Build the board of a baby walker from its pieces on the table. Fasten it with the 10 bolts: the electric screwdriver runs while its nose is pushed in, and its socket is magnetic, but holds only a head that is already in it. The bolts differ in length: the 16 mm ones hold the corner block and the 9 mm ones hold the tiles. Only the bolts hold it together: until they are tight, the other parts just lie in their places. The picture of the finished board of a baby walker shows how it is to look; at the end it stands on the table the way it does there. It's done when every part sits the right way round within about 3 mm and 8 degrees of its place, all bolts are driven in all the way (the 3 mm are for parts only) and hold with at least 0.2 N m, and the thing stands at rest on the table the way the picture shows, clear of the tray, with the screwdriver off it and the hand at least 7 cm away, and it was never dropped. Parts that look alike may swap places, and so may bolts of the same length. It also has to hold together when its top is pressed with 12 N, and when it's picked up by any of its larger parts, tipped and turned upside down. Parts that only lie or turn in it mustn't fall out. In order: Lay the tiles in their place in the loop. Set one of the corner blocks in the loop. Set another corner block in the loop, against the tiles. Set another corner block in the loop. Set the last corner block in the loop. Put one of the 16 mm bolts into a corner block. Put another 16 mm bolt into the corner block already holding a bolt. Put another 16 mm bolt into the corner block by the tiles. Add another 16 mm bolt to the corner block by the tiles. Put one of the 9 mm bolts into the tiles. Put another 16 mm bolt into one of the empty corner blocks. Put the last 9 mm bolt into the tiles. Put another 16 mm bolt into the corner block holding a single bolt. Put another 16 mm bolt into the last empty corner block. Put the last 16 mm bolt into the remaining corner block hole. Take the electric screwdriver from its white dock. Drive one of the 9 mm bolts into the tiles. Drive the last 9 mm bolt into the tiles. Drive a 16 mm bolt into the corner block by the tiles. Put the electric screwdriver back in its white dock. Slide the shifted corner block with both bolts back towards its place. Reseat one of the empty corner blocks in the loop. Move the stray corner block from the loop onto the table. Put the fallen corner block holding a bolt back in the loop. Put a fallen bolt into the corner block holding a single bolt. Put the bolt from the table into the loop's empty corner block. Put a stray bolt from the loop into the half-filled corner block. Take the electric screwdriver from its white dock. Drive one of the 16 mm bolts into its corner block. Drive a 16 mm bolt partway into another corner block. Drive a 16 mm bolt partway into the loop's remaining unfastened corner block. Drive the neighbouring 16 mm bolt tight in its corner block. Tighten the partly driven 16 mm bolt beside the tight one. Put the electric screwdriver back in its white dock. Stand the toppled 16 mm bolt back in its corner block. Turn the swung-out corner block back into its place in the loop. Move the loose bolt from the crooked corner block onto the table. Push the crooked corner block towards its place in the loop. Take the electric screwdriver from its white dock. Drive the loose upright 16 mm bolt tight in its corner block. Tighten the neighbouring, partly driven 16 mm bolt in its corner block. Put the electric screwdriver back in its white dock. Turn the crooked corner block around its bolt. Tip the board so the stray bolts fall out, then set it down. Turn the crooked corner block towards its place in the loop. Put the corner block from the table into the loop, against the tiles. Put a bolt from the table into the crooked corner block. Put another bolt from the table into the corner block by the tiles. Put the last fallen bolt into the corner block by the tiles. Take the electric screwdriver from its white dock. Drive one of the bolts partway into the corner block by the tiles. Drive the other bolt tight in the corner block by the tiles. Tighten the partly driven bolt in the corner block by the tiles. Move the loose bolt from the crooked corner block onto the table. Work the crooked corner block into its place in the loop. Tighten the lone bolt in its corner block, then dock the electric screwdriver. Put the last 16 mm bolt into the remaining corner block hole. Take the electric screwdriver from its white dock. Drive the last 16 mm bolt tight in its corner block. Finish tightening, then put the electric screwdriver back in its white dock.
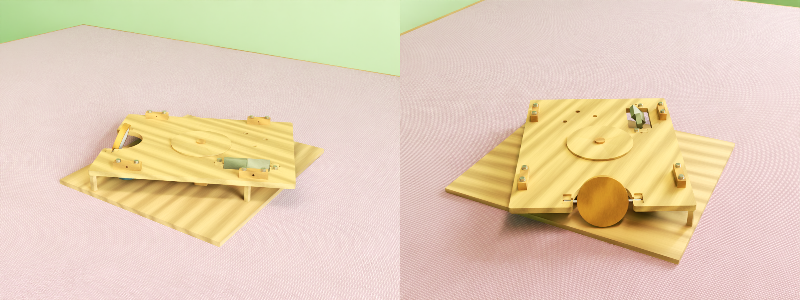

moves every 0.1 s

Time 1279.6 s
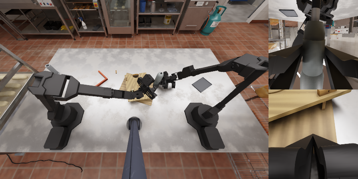C560 R542666355431570519522496597000 L537624327580524554445497583029 E500560

hold
hold
hold
hold
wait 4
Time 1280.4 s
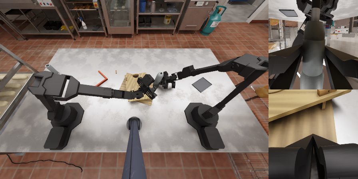C560 R542666355431570519522496597000 L537624327580524554445497583029 E500560

hold
hold
hold
hold
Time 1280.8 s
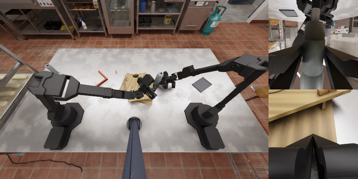C560 R542666355431570519522495597000 L537624327580524554445497583029 E500560

hold
hold
hold
hold
hold
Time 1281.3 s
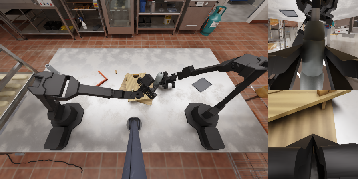C560 R542666355431570519522495597000 L537624327580524554445497583029 E500560

hold
hold
hold
hold
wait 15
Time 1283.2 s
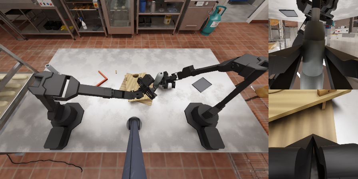C560 R542666355431570519522495597000 L537624327580524554445497583029 E500560

hold
hold
hold
hold
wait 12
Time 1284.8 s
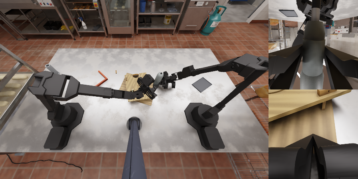C560 R542666355431570519522495597000 L537624327580524554445497583029 E500560

hold
hold
hold
hold
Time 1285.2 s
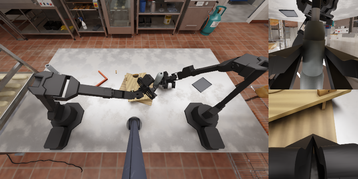C560 R542666355431570519522495597000 L537624327580524554445497583029 E500560

hold
hold
hold
hold
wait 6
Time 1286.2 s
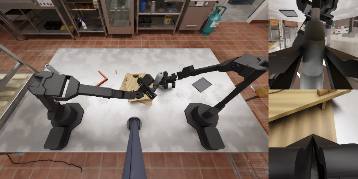C560 R542666355431570519522495597000 L537624327580524554444497583029 E500560

hold
hold
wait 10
L501477501501500496500
L500463500501500494500
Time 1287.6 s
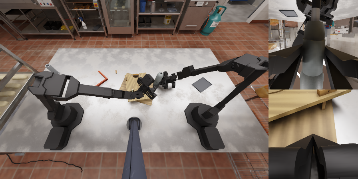C560 R542666355431570519522495597000 L537624327580525554444497583029 E500560

L500449501502500493500
L500436504502499491500
L499431513502496490500
L499444530502491491500
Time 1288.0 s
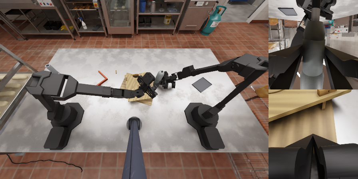C560 R542666355431570519522495597000 L537619327580524555444496583029 E500560

L496460547502486492500
L493467560502481492500
L491475565502479493500
L489477564502479493500
